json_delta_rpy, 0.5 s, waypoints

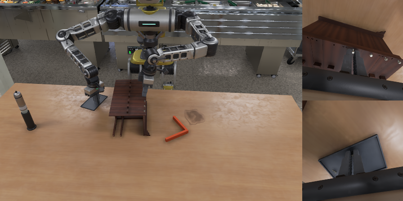R 347 -295 15, 0 0 -100, 86 -51 0, 6. L 458 6 175, 2 -20 -98, 99 15 0, 6. Base. Camera 1437 143 888, -79 -8 -61, -9 100 -1

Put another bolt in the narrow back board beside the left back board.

{"right": {"position": {"x": -0.3, "y": -10.9, "z": 0.8}, "rotation": {"roll": 0.0, "pitch": -0.1, "yaw": 0.0}, "grip": 0.00}, "left": {"position": {"x": -0.2, "y": -0.2, "z": -3.4}, "rotation": {"roll": 0.1, "pitch": 0.0, "yaw": 0.0}, "grip": 0.00}}
